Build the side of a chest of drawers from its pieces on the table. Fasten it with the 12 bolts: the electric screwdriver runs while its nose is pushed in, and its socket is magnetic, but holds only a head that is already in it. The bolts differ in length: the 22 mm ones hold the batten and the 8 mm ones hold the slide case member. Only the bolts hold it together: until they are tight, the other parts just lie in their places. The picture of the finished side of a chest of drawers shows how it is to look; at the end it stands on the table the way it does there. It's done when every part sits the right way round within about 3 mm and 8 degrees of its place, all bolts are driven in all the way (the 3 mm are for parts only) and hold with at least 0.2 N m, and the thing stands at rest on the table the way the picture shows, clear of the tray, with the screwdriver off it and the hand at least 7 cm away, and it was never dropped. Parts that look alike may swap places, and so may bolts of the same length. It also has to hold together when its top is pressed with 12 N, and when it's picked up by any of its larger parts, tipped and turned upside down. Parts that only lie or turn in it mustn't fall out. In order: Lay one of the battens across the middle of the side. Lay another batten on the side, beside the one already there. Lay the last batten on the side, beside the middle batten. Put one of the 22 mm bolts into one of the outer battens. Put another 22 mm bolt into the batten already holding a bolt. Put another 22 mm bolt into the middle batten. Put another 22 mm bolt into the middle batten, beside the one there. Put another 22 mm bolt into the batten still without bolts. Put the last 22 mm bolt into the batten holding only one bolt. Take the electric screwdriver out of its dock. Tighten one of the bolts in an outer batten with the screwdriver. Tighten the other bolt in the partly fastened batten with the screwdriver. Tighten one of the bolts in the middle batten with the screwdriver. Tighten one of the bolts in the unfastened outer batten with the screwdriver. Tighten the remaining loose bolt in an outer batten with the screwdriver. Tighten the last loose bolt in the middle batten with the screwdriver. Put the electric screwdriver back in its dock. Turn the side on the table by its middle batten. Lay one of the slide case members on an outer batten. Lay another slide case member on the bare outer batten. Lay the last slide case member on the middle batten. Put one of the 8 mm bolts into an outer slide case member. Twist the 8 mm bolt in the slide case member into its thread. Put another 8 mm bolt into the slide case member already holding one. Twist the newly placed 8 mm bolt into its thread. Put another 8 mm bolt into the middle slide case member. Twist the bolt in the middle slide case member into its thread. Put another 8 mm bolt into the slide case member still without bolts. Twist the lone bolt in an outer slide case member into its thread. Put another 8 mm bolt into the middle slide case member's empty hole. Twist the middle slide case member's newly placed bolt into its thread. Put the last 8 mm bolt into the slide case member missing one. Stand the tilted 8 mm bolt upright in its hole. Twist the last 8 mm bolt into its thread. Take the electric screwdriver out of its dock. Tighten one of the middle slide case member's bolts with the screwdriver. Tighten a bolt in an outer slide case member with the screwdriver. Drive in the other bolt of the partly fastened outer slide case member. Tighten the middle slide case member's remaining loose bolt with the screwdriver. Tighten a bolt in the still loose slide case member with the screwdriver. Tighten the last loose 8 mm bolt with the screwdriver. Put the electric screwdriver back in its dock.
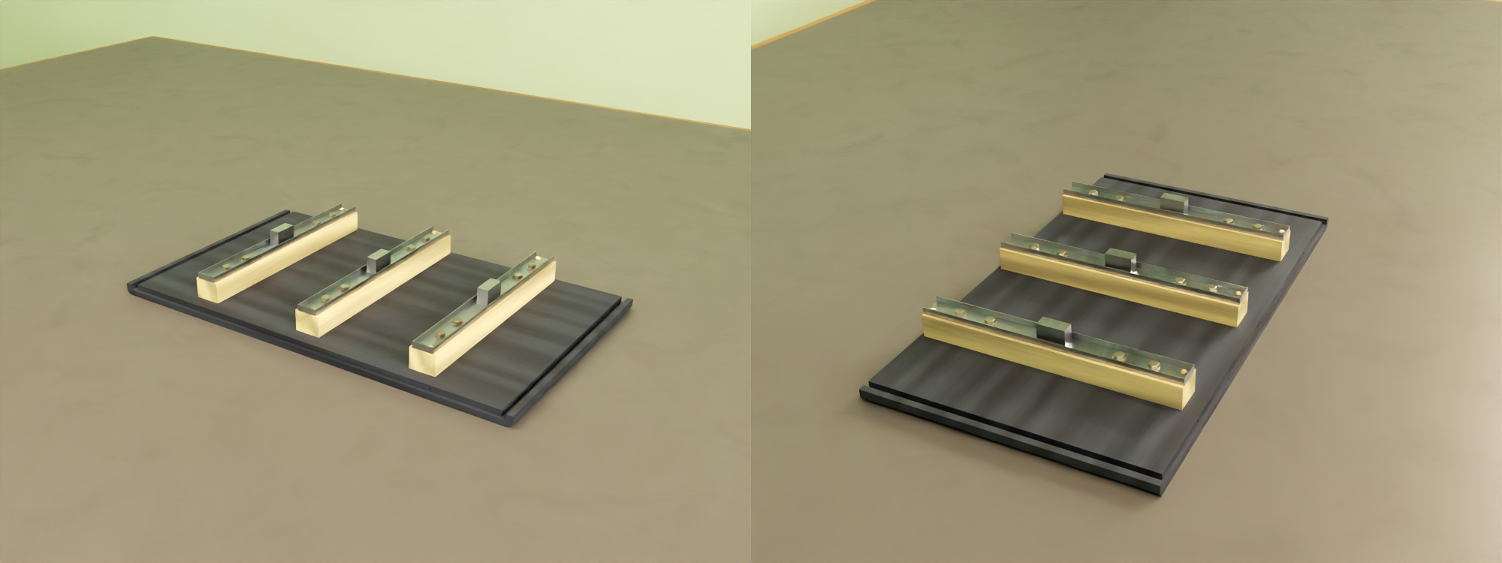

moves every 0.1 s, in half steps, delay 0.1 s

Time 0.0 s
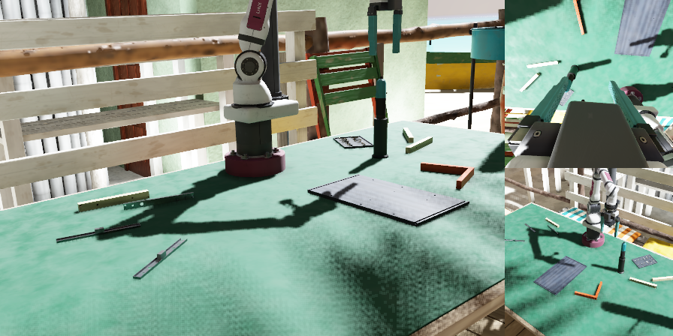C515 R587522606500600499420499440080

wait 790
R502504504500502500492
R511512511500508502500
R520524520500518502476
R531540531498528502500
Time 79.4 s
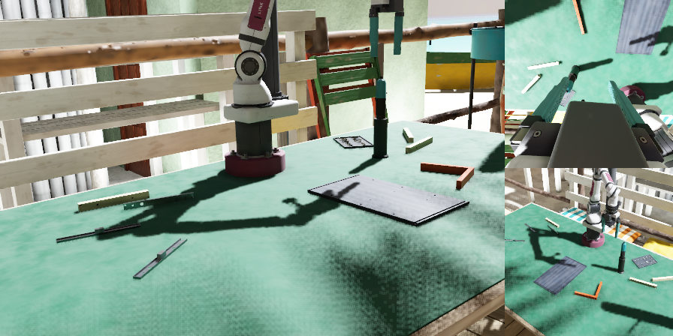C515 R588524607499600499417498444070

R542552540498536504478
R549562547498542504500
R552568553498546502496
R552570555498546500500
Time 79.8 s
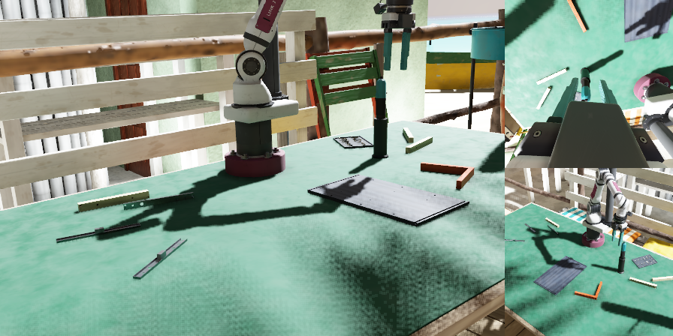C515 R596534615495600498407495465041

R552572553500546498500
R550574551500546498500
R548576553500546496500
R546578555500546496500
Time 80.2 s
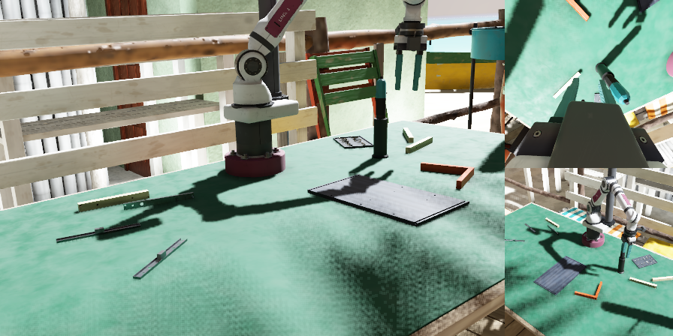C515 R608552627493600498400493502038

R544580556500546496500
R544582556499546494500
R544582554499544492500
R544578552501544492500
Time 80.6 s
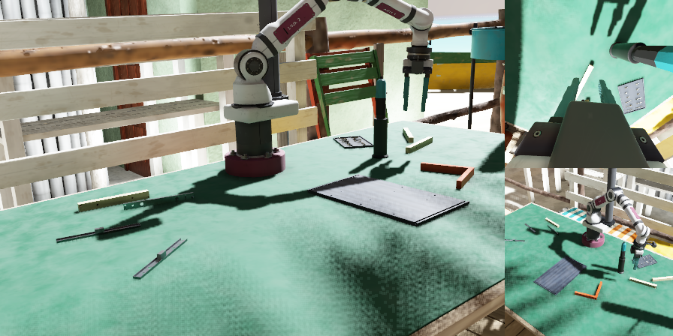C515 R617567637494600498405495532038

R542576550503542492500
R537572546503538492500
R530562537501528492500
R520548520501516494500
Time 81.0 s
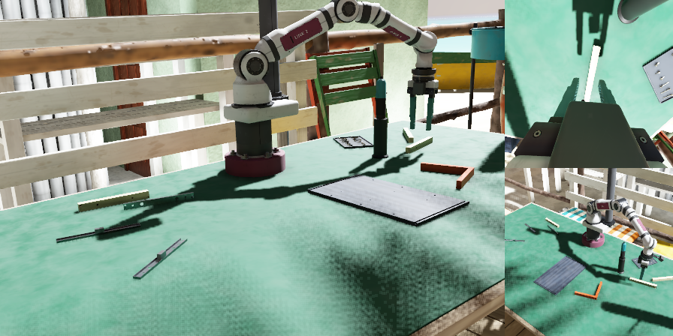C515 R626585649498600499421499561038

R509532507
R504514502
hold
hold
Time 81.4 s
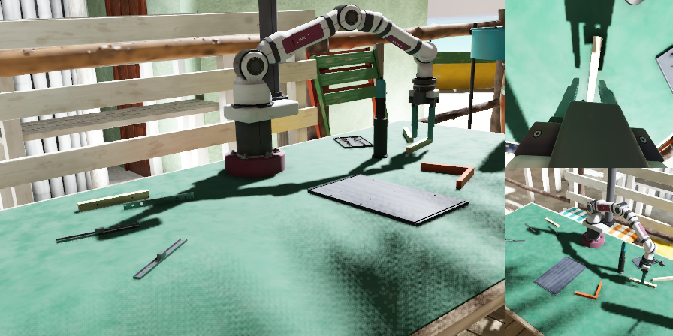C515 R627590650499600499423500564038

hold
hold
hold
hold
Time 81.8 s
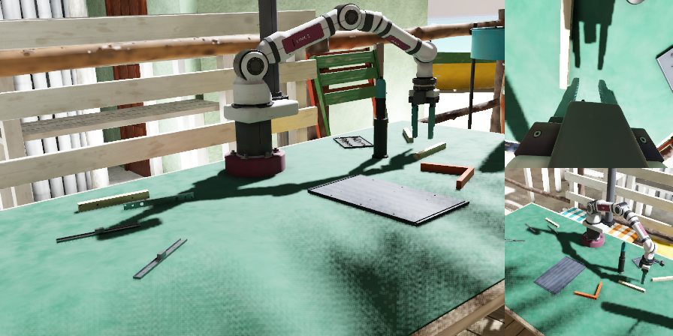C515 R627590650500600499423500564038

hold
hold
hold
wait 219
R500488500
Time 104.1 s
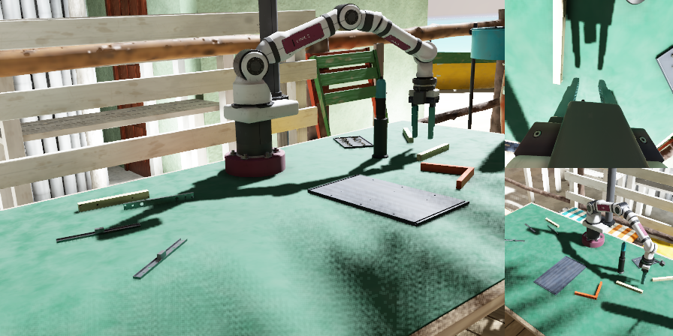C515 R627590650500600499423500564038

R500474498
R502466482500502500500
R506466461500504500500
R509482437500506502500
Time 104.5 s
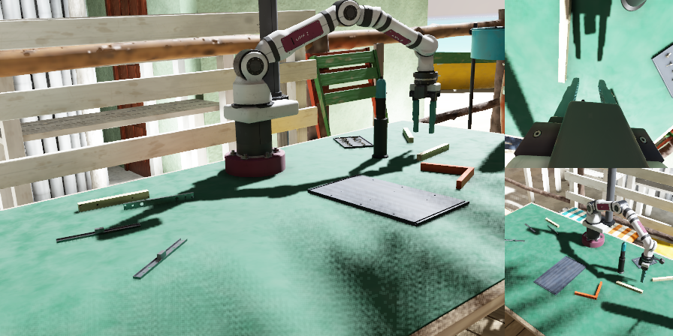C515 R628585648500600499424501565038

R511500416500510500500
R511514414500510500500
R508522425498508500500
R505528451498504500500
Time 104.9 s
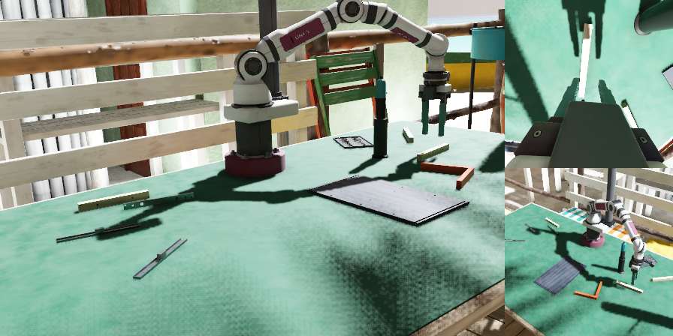C515 R630585631500600500428500570038

R500530480
R499520494
R500508498
R500502500
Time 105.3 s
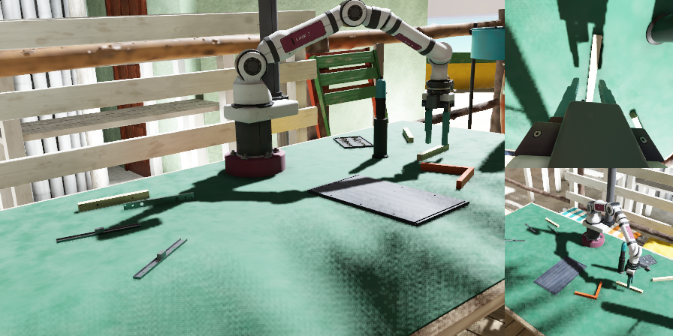C515 R630590627500600500429500570038

hold
hold
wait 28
R500508500
R500518500
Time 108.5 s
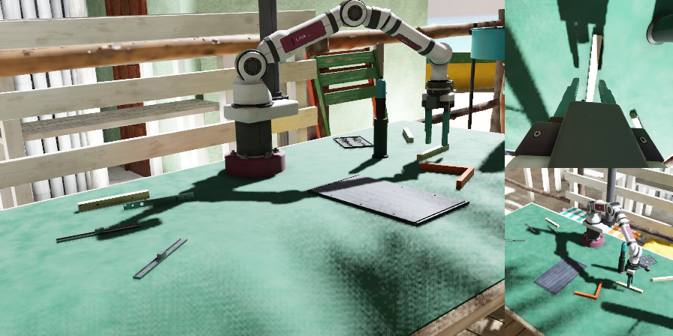C515 R630590627500600499429500570038

R500522500
R500522498
R503512494
R509500491
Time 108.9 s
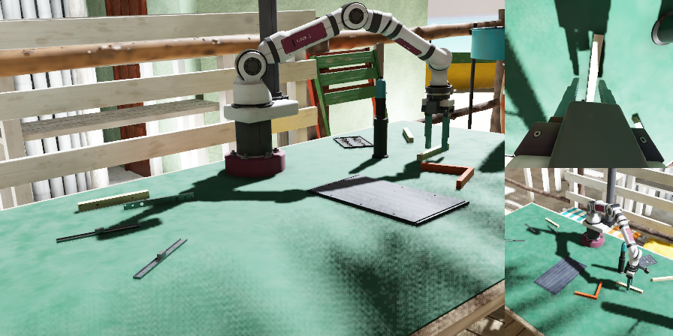C515 R630595627500600499429500570038

R511492489
R511490487
R513494487
R513498489
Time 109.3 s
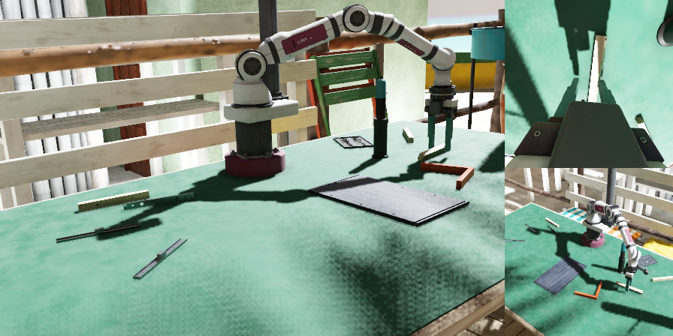C515 R632593624500600500429500570038

R509500491
hold
R502500500
hold
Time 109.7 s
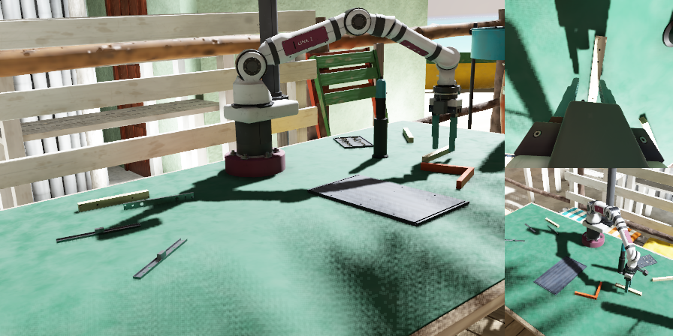C515 R634593622500600500429500570038

hold
hold
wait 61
R500500500500502500497
R494504505500502500507
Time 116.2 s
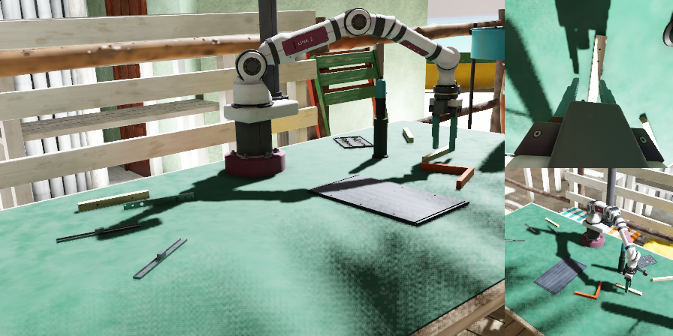C515 R634593622500600499429500570038

R489510509
R489514511
R493516509
R496514504
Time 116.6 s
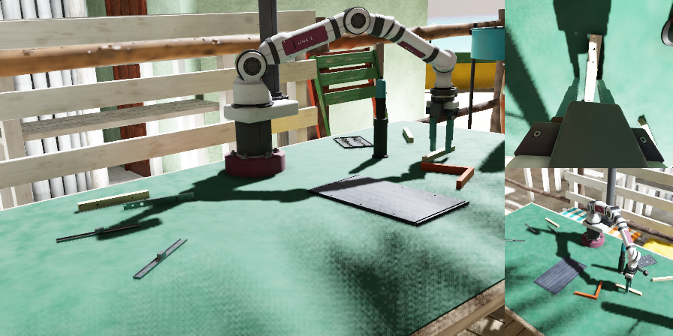C515 R632596624500600499430500571035

R498508502
hold
R500500500500500500465
hold
hold
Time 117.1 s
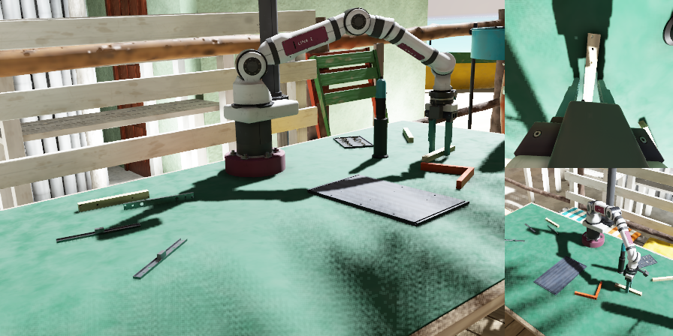C515 R632597625500600499429500571035

hold
hold
hold
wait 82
R498492500
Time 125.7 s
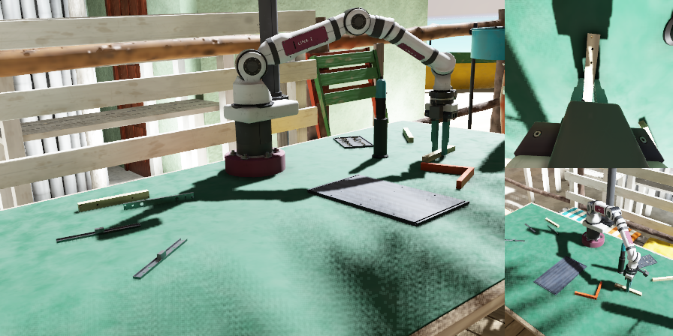C515 R632597625500600499429500571017

R498478500
R497462490
R493446471
R486444445
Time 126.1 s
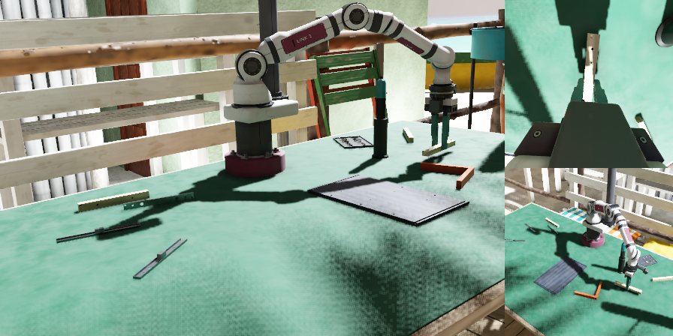C515 R631591623500600500429500571017

R482458422500502500500
R478474406
R473482398498504500500
R467484397
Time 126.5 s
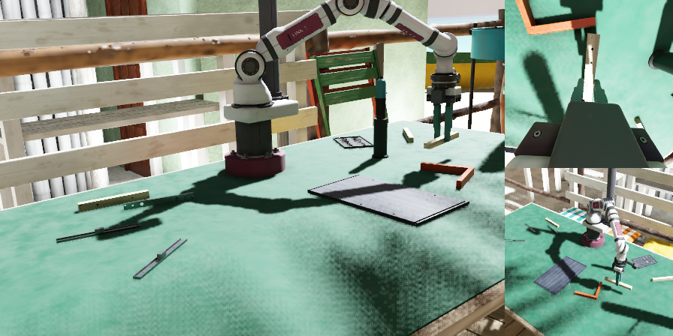C515 R628583609501600500430500571017

R459486400
R453488402498502500500
R452490405498504500500
R449492403496504502500
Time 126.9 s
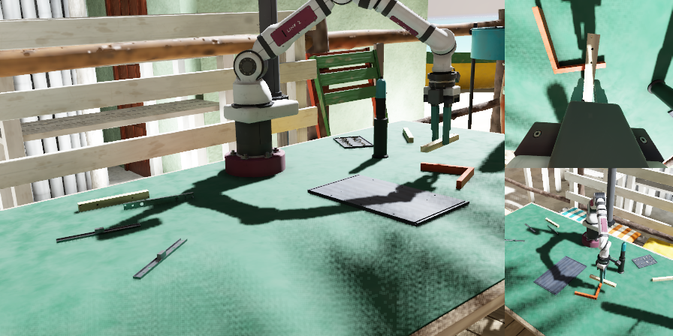C515 R619580585502600500432501573017

R443496401496504502500
R438498406
R434502411498504500500
R431508417498504502500
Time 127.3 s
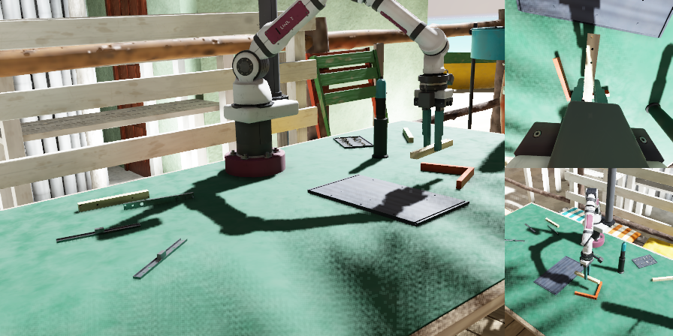C515 R608579568502600499433502574017

R425510422498504502500
R421514424498504502500
R418516428498504504500
R415520435500504504500
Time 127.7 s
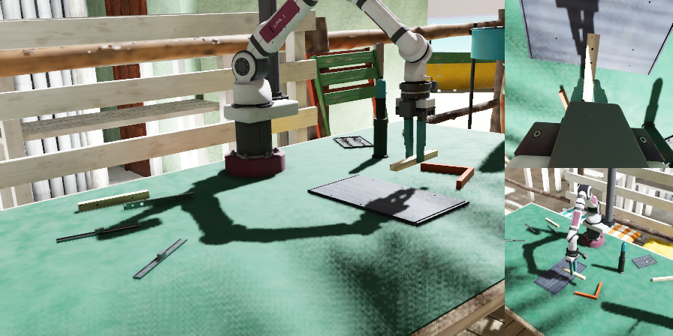C515 R590582549502600499436502577017

R413522439500504504500
R422526446
R441534460498502504500
R463538476
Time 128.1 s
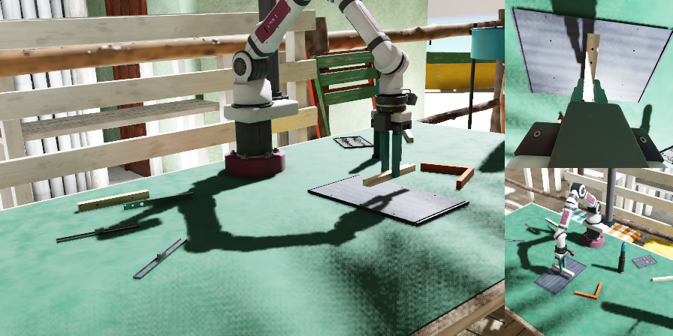C515 R575586538501600500437500578017

R483538490500502502500
R496528498
R500514500
hold
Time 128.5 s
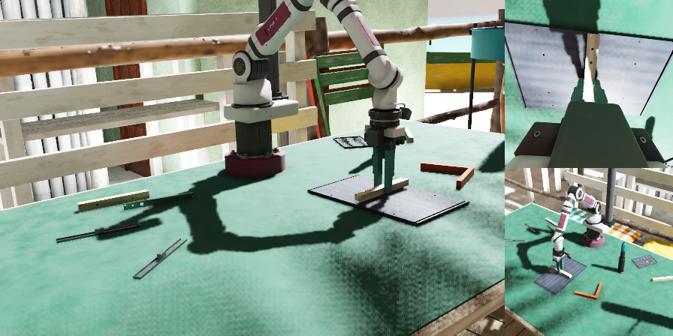C515 R570593535499600500438499579017

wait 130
R500502498
R498506498498502498500
R498508498
R500506498
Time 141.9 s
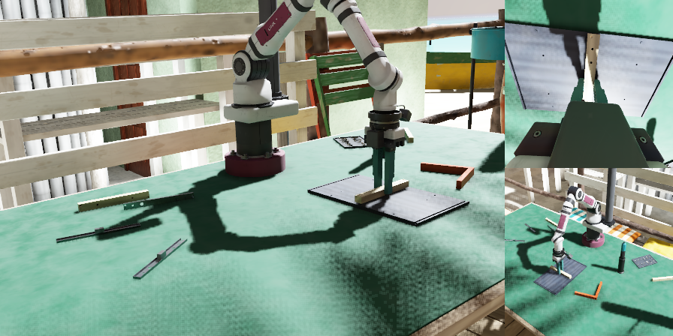C515 R570594535499600500438499579017

hold
hold
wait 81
R500502500500500500521
hold
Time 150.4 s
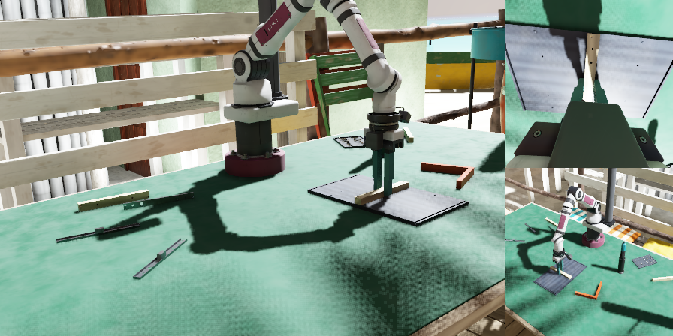C515 R570595535500600499439500579017

hold
hold
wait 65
R500494500
R498480500
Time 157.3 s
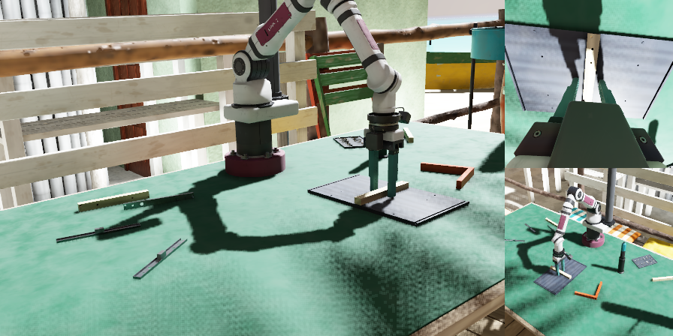C515 R570595535500600499439500579038

R488466497
R463454492502498502500
R436454489504498502500
R412468487504498504500
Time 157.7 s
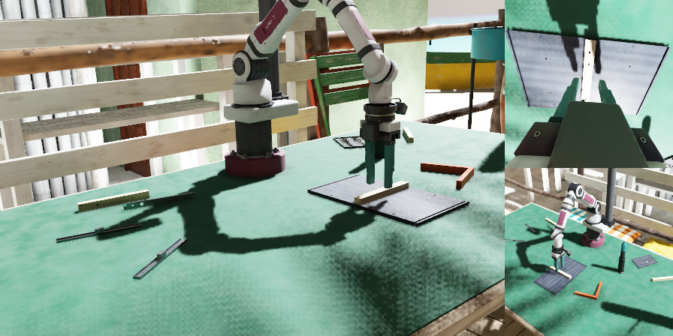C515 R567589534500600500438500579038

R398480485504498504500
R390486484504500504500
R388488484504500504500
R388486488504502504500
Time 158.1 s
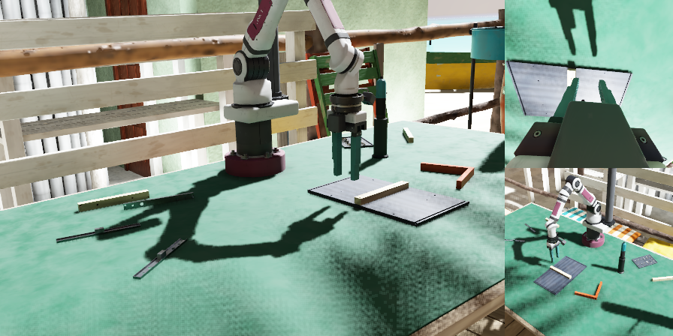C515 R546583531500600503438497578038

R388486492504504504500
R391488494502506504500
R389492494502506504500
R387494496502506502500
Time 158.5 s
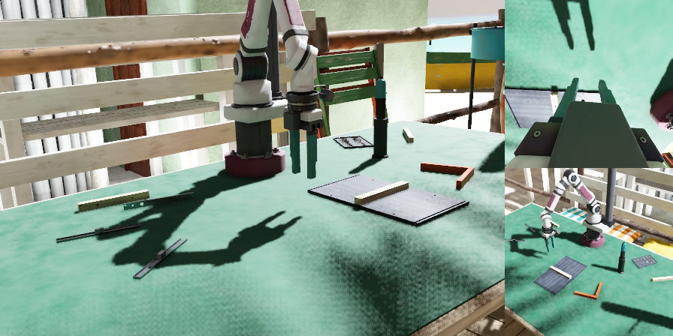C515 R523580529500600506440495580038

R387494496502506502500
R388498502502508502500
R388502506500508502500
R386502508500508502500
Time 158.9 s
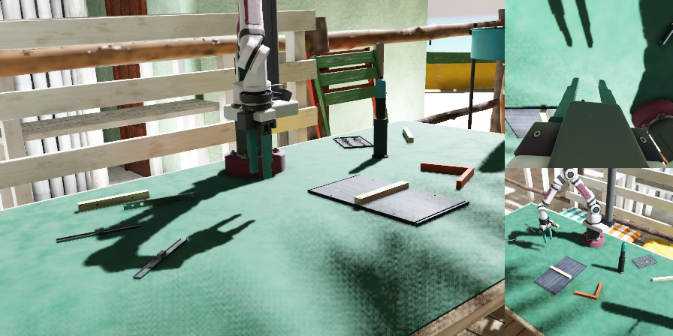C515 R499579529501600507444495582038

R386502510500508502500
R389506514500508502500
R387508518498508502500
R385510518498506504500
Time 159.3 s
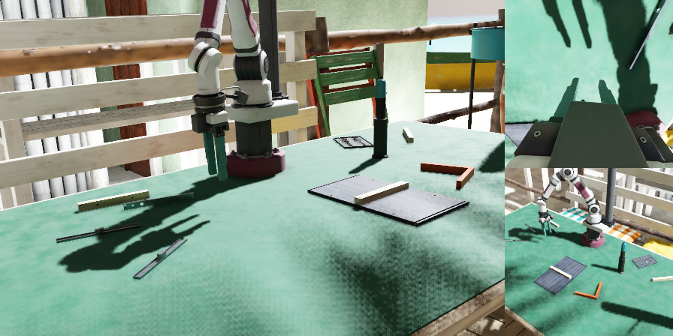C515 R479579531503600507448496585038

R385512518498506504500
R388514522498504504500
R390512526496502504500
R390512528496502504500
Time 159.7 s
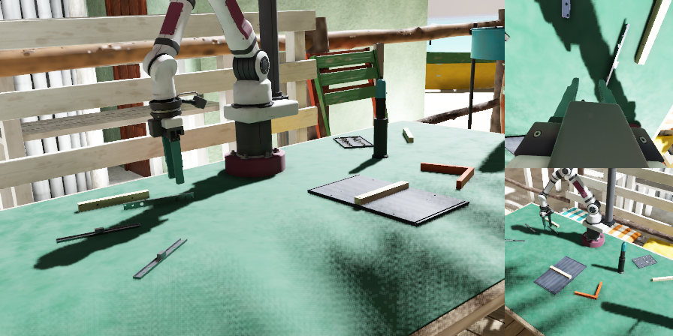C515 R455581535504600505452497588038

R391512530496502504500
R393514534497500506500
R399514533497498506500
R415514529497498506500
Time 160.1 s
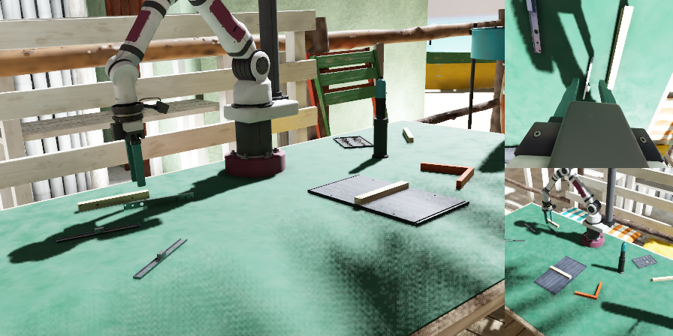C515 R429584542502600502453500588038

R436516523499498506500
R465522512
R487524505
hold
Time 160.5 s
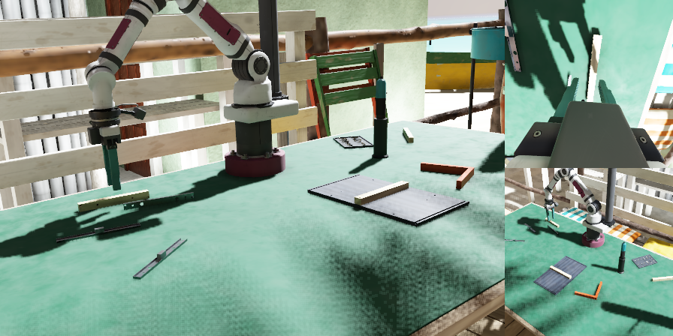C515 R416588546500600500452500588038

R500504500
hold
hold
hold
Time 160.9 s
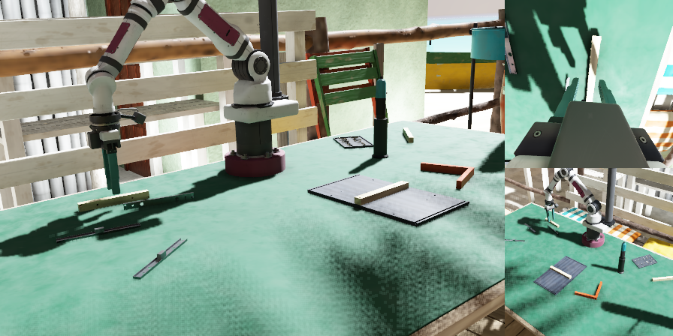C515 R416590546499600500452499588038

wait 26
R500502500
R500510500
R500520498
R502524498
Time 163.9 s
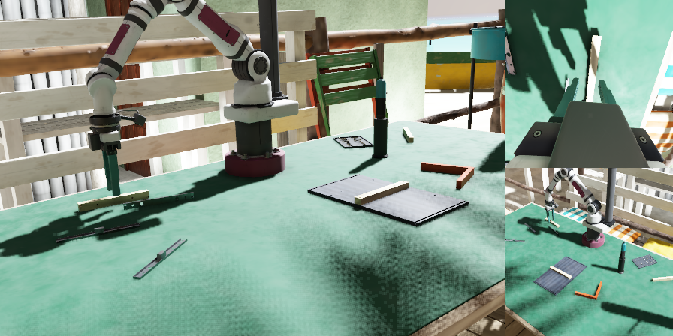C515 R416591546499600500452499588038

R502520498
R503508494
R507498489
R509494487
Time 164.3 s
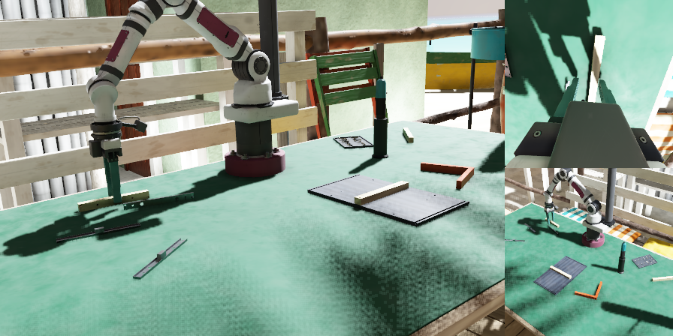C515 R416594545499600500452499588038

R506494485
R506494485
R508496485
hold
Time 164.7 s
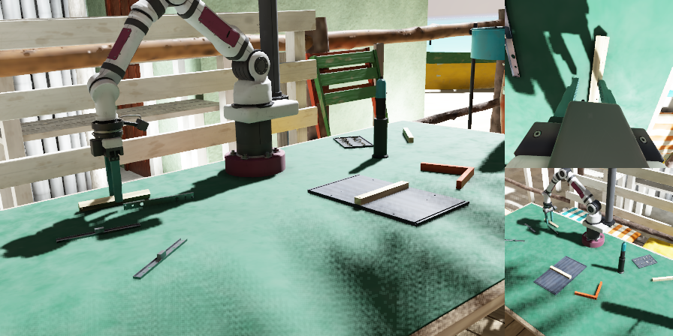C515 R418593542499600500452499588038

R502500498
hold
hold
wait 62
R498502502500500500496
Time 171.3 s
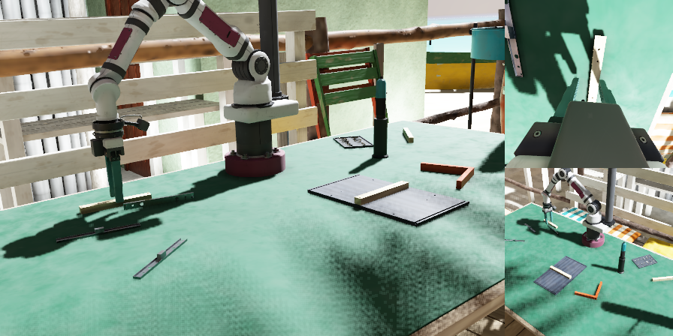C515 R418593542499600500452499588038

R495506511
R492510517
R493516513
R496520504
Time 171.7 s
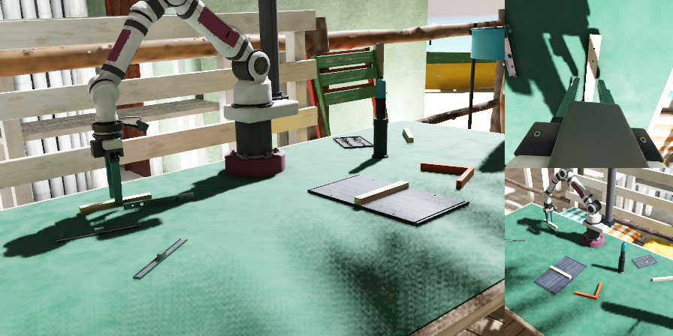C515 R417594544499600500452499588034

hold
R500504500
R500500500500500500466
hold
hold
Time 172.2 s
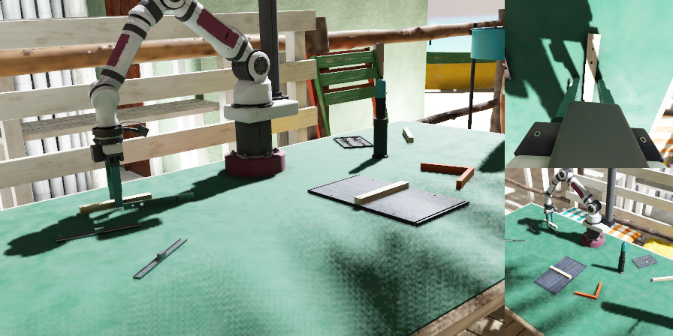C515 R417597544499600500452499588034

hold
hold
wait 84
R500492500
R500478500
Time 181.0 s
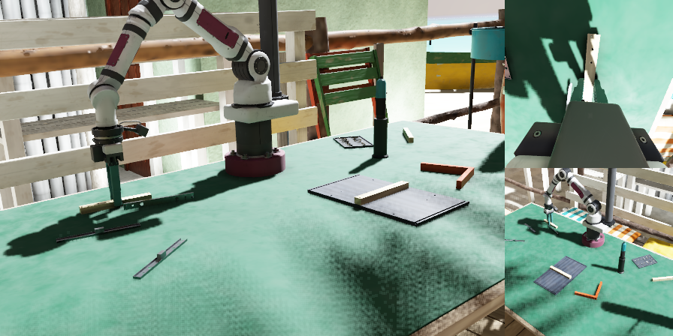C515 R417597544499600500452499588017

R510460497
R531446493
R559446486502502498500
R586460479504506496500
